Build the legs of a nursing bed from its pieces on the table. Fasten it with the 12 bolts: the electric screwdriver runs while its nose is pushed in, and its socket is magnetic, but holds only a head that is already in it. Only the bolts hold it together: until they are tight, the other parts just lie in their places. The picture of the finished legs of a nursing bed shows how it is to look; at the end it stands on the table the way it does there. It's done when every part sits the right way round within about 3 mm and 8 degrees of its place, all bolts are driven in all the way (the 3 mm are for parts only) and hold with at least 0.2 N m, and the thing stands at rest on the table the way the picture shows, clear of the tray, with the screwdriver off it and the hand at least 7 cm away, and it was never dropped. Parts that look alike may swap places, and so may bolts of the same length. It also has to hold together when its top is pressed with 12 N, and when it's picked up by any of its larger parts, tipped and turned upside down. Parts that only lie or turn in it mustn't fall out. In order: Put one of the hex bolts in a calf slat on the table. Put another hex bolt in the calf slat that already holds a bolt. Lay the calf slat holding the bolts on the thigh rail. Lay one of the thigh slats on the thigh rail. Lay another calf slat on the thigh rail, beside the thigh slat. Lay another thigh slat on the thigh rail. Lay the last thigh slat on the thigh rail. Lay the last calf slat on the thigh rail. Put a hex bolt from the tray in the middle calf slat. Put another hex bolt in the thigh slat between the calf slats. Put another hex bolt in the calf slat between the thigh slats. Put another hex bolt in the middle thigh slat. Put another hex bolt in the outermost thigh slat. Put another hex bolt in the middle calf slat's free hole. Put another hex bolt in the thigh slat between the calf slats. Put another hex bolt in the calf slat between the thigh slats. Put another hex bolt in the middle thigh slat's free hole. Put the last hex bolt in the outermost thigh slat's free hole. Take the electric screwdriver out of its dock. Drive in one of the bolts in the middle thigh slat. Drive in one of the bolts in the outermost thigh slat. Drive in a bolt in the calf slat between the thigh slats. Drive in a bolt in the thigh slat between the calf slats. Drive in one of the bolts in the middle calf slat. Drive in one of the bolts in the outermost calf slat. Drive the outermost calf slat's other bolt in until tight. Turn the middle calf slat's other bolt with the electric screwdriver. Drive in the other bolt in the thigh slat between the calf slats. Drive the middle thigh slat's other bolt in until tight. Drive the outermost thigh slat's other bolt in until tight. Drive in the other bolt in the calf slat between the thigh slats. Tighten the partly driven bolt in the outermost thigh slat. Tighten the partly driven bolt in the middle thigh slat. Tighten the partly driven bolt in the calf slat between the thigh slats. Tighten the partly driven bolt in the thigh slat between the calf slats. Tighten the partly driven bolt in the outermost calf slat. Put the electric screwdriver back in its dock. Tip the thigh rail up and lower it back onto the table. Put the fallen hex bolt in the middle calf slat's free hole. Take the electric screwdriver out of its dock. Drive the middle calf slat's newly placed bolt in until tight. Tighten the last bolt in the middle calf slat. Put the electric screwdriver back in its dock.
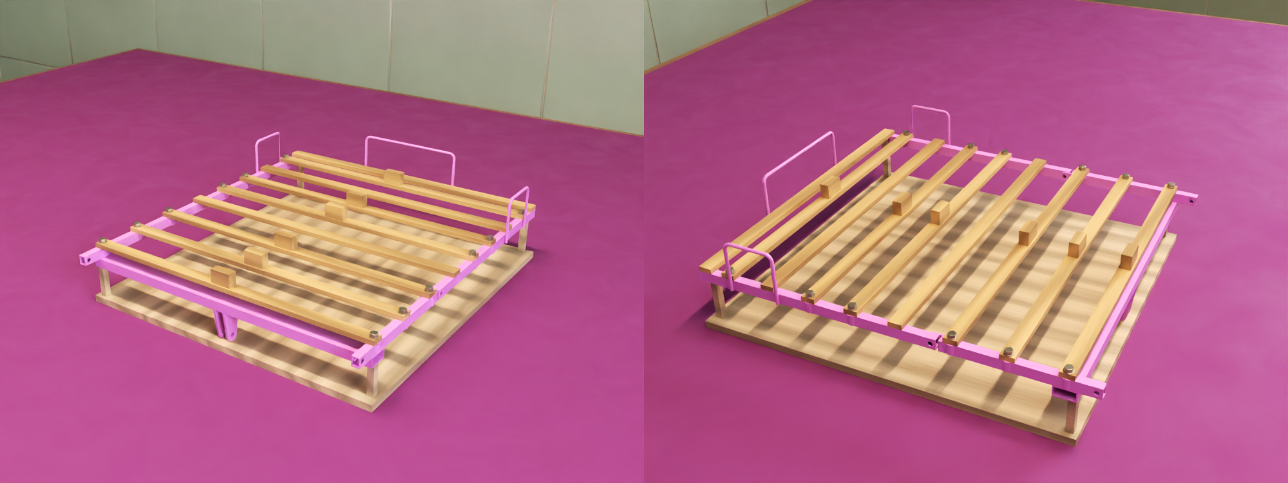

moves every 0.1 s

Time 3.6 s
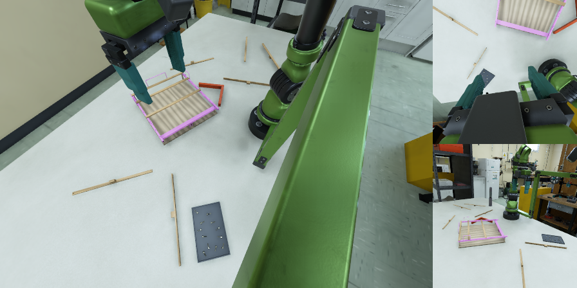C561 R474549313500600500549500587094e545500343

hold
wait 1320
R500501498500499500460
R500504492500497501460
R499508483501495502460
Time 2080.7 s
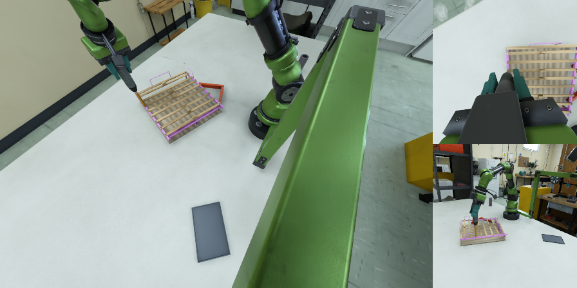C561 R419580365476594524569499573035e510515349

hold
hold
hold
R500503500499499500500
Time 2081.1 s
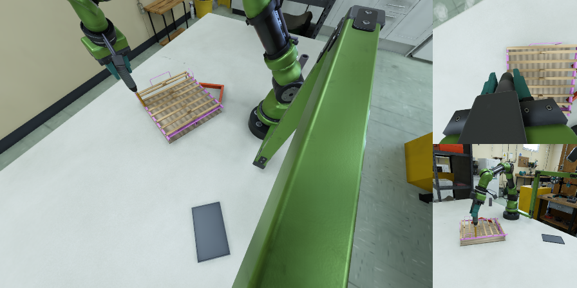C561 R419580365476594524569499573035e510515349

R500501499499496500500
R500499499500495500500
R500498499
R500496500
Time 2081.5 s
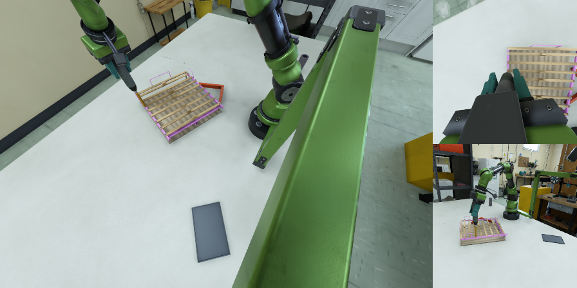C561 R419580365475594523565499576035e511515349

R500494500
R501492502
R503493505
R503495506
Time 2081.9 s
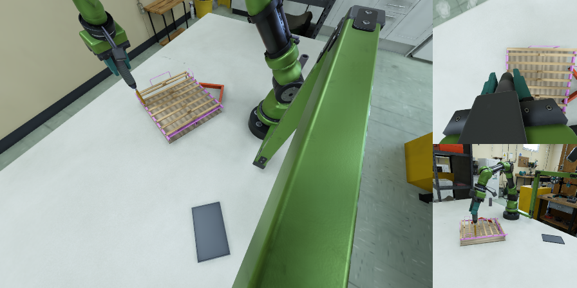C561 R420577366475594522565499576035e511514349

hold
R500499501
hold
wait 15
R501498501
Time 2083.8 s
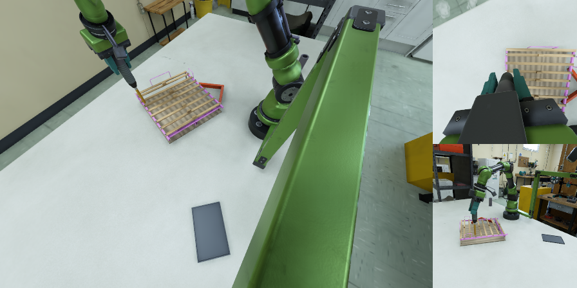C561 R420577367475594522565499576035e512514350

R504495505
R508491511
R516487521
R523485529
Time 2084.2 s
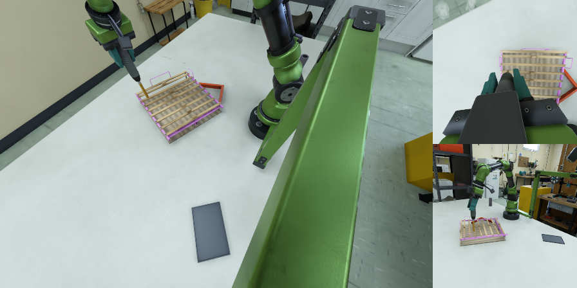C561 R424574371475594522565499576035e515512351

R530485535
R535488537
R538492536500500500500
R539495532
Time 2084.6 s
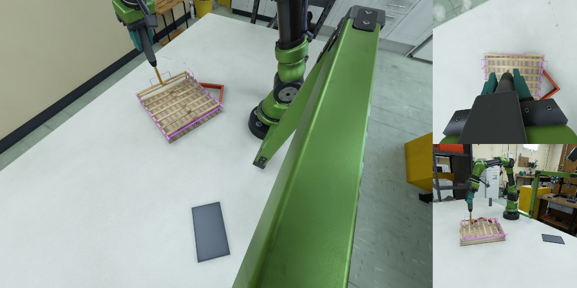C561 R440569388474594522565500576035e527506355

R541498530
R543499530499500500500
R545503529
R545507526
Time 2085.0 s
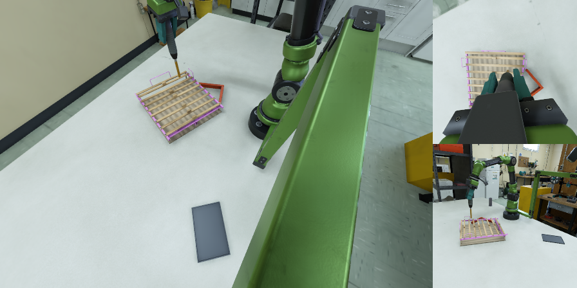C561 R458570401474594521565501576035e540502355

R539511519
R531513513
R519512507
R510508504
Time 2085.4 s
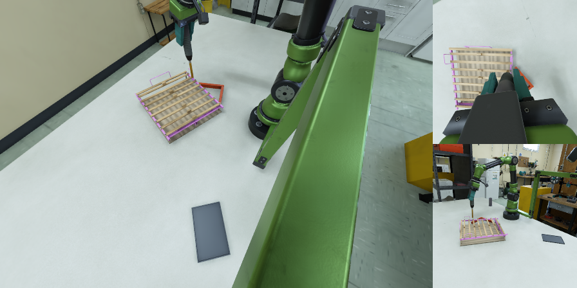C561 R470575406474594521565501576035e548500353

R503503501
hold
R500500499
hold
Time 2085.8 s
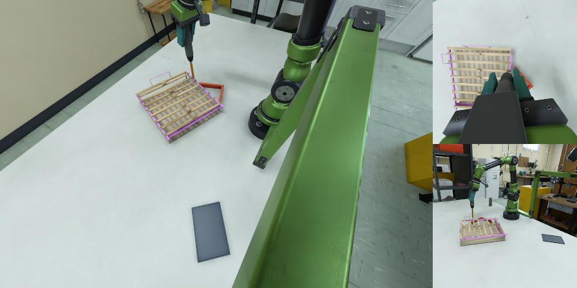C561 R470576406474594521565501576035e548500353

hold
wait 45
R502499501
R503499501
R504499502
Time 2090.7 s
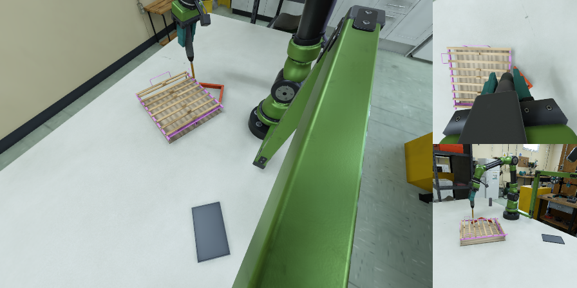C561 R471576406474594521565501576035e548500353

R504500502
R503501501
R502503500
R501503500
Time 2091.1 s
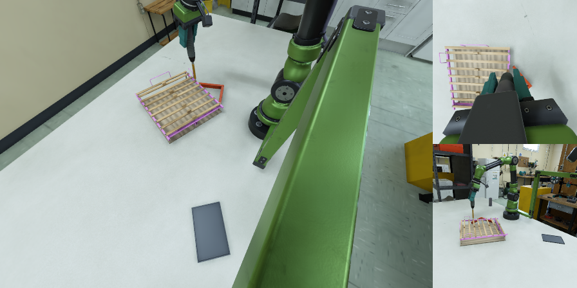C561 R472577406474594521565501576035e549500353

R500503500
R500503500
R500503499
R501503500
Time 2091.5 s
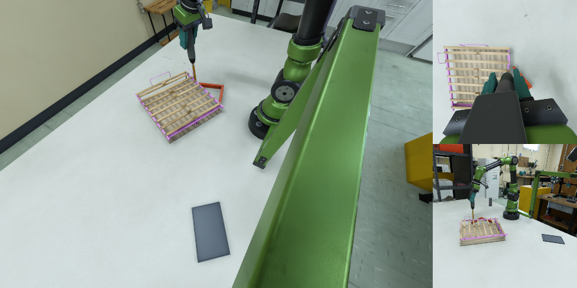C561 R472578407474594521565501576035e548500353

R500503500
R500503500
R500504500
R500505500
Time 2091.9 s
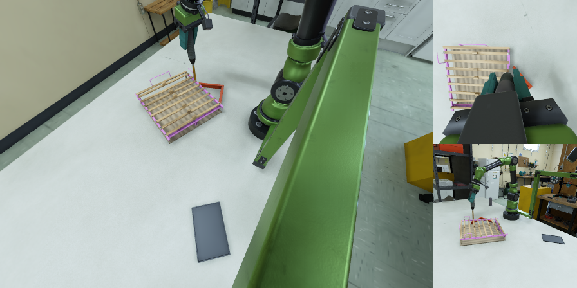C561 R472579407474594521565501576035e548500353

R501505500
hold
R500504500
hold
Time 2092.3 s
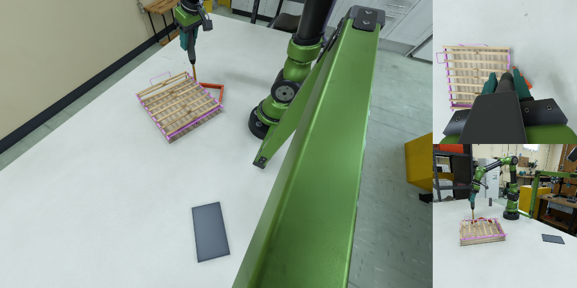C561 R472579407474594521565501576035e548500353

hold
hold
hold
hold
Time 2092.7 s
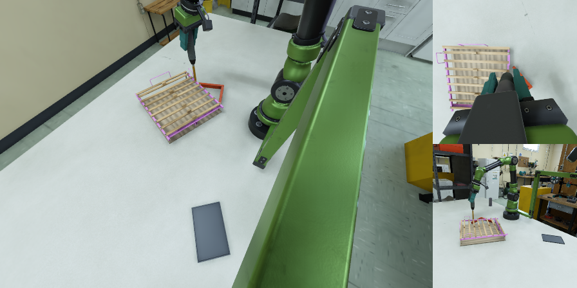C561 R472580407474594521565501576035e548500353

R500503500
hold
hold
hold
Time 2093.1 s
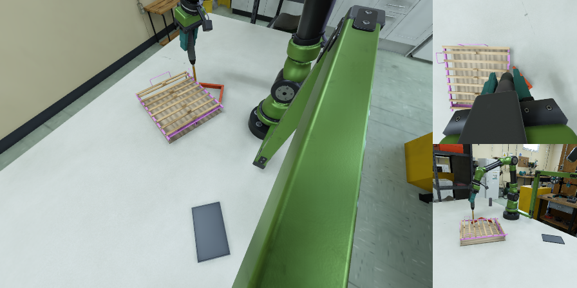C561 R472580407474594521565501576035e548500353

hold
R501503499
hold
hold
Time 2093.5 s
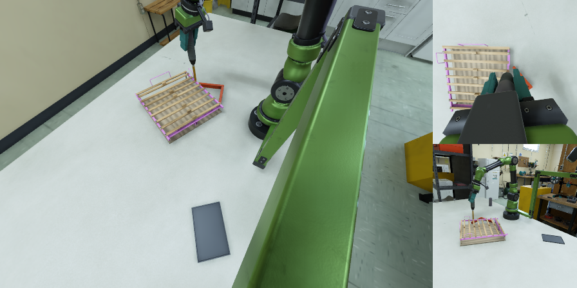C561 R472580406474594521565501576035e548500353

R500503500
hold
R500504500
hold
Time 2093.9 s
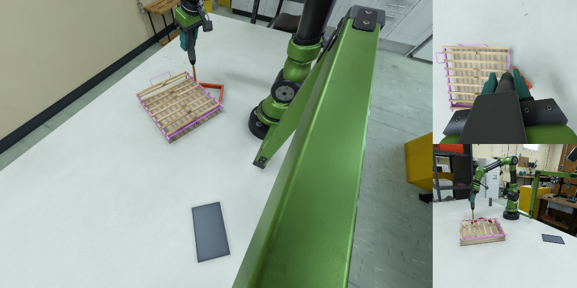C561 R472580407474594521565501576035e548500353

hold
R500503500
hold
hold
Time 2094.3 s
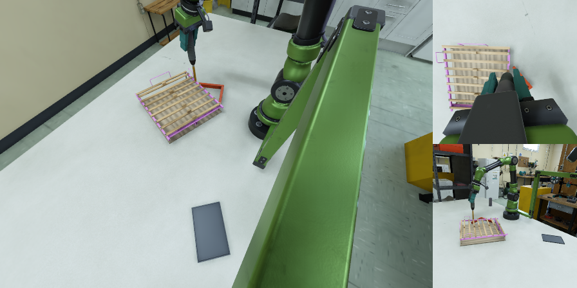C561 R472580407474594521564501577035e548500353

R500504500
hold
R500504500
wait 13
R500502500500498500500
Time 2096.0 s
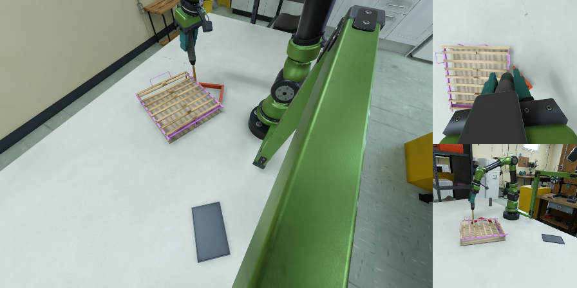C561 R472580407474594521565501576035e547500353

R500500499500496500500
R500498499500495501500
R501497499
R500496499500499500500
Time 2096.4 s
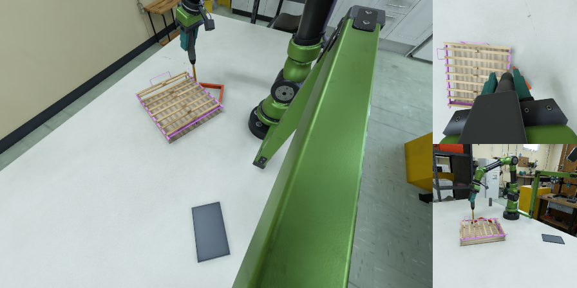C561 R472579406472594520560501580035e548500353

R500493500
R501491502
R502493505
R503496505
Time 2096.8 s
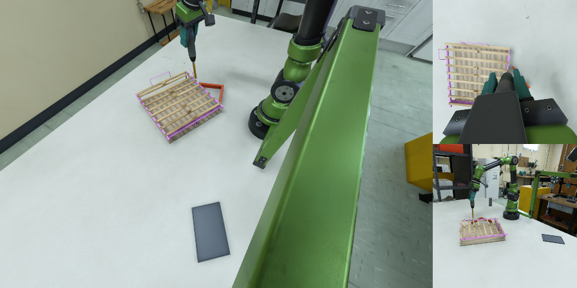C561 R472577407473594520560501580035e549500353

hold
hold
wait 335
R502497502500501500500
R505494508500503500500
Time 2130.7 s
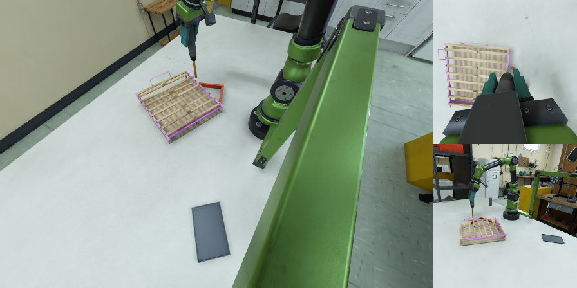C561 R473577408473594520560501580035e549500353

R512491516500505500500
R521488525500508500500
R528485532500511500500
R534485538500514500500
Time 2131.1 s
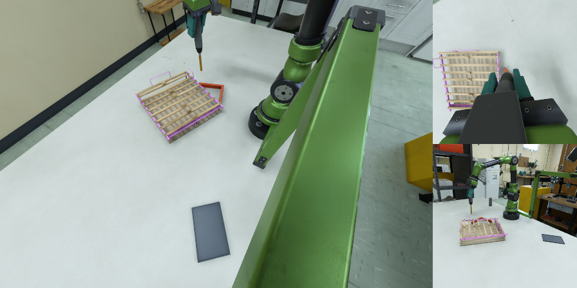C561 R479573416475594522568501574035e551500353

R537487538500515500500
R539488535500514500500
R540488532501514500500
R543489530501514500500
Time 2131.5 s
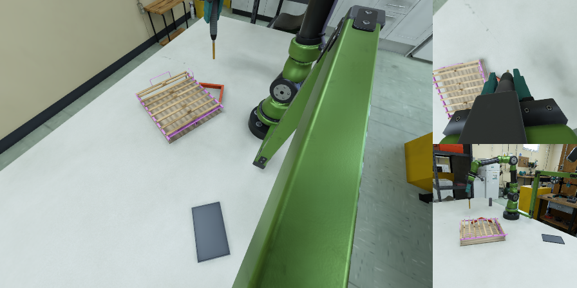C561 R497567433480594527583501556035e552500354

R545490528500515500500
R546492525500514500500
R546494522500514499500
R549493520500514499500
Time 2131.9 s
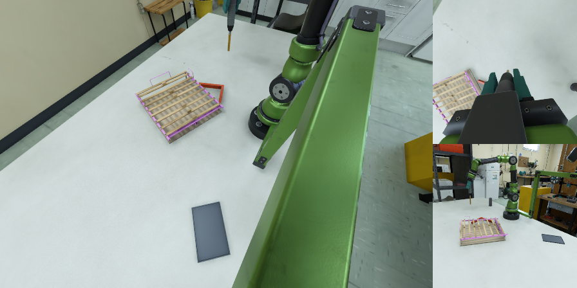C561 R514564443485594531592501540035e554500355

R551493517500515500500
R551494514500514500500
R551494512500514500500
R553495510500515500500
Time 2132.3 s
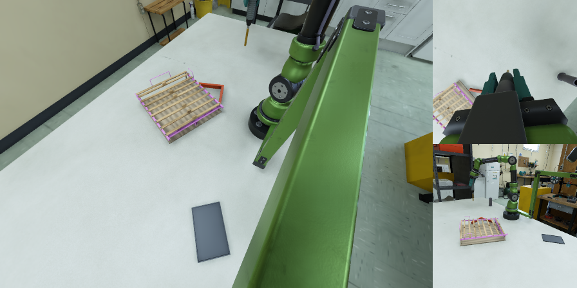C561 R536561450492594533598501520035e555500355

R556495506500515500500
R557496503500515499500
R556496501500515499500
R551496498500514500500
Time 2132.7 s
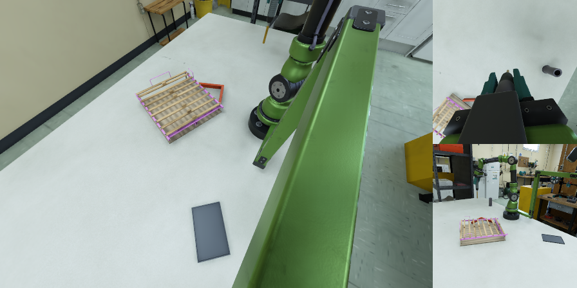C561 R562560452501594534600501495035e557500356

R549496495500514500500
R550497493500514500500
R552498491500515500500
R551498488500514500500
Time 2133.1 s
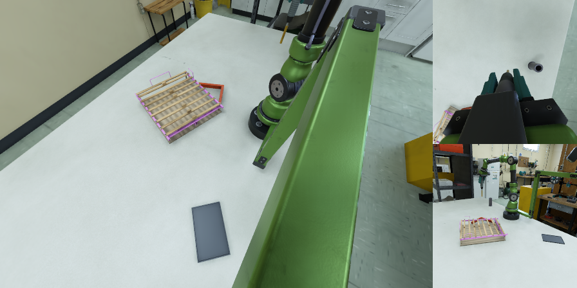C561 R581559450506594533597501477035e558500356

R549498484500514499500
R550501480500514499500
R547503479500514500500
R539505481500512500500
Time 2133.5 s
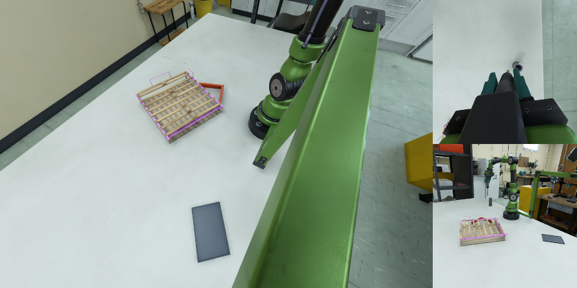C561 R602559443514594531590501457035e560500356

R528506486500508500500
R516506492500504500500
R506504497500502500500
hold
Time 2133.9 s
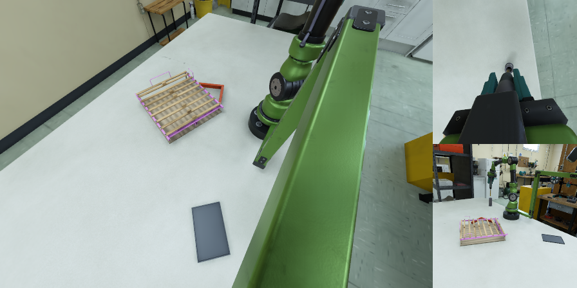C561 R613562438516594530585502448035e560500357

R500500500
hold
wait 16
R500501500
R500506500
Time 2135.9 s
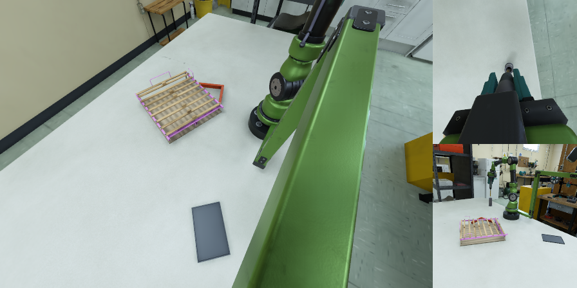C561 R613563438517594529585501448035e560500357

R501514500
R501522500
R501528499
R501529499
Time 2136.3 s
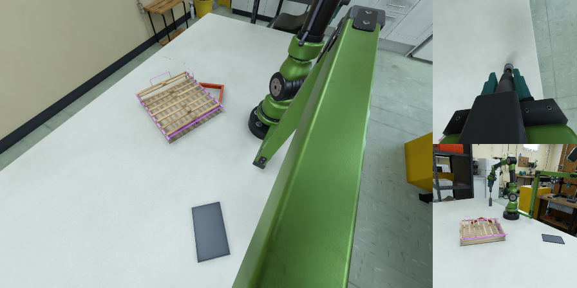C561 R613573438516594529585502448035e560500359

R501529499
R500529500500500499500
R500527500
R500521500
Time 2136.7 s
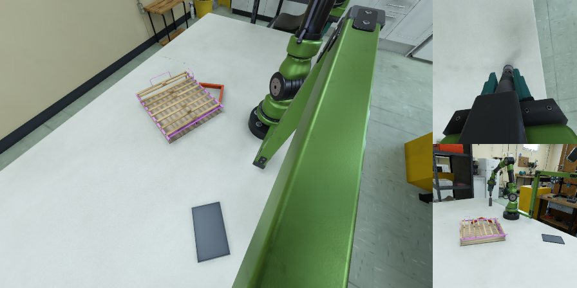C561 R613585438517594530585501448035e559501364

R500516499
R500512500
R500509500
R500507500
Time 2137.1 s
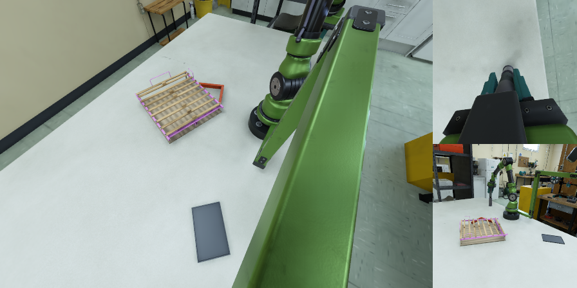C561 R613590438517594530585501448035e559502367

R500505500
R499503500
R500502500500500500520
hold
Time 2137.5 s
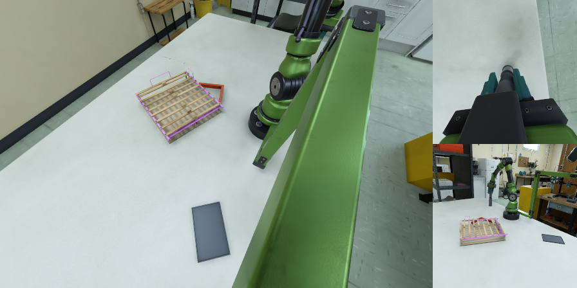C561 R613592438517594529585500448035e558502368

hold
hold
hold
hold
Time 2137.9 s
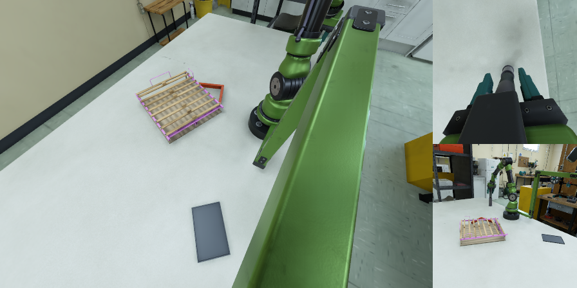C561 R613592438517594529585501448055e558502369

hold
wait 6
R498500498
R496500495
R493500489
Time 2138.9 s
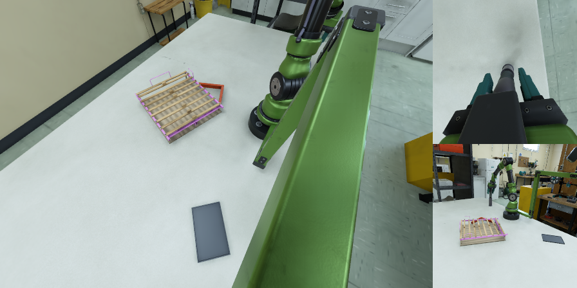C561 R612592437517594529585501448055e559502367

R490499484
R488496480
R487493478
R488490481
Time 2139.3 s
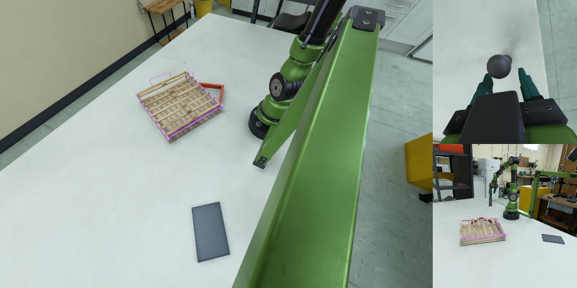C561 R607590428517594530585501448055e561500354

R491487485
R494488490
R497492493
R498496497
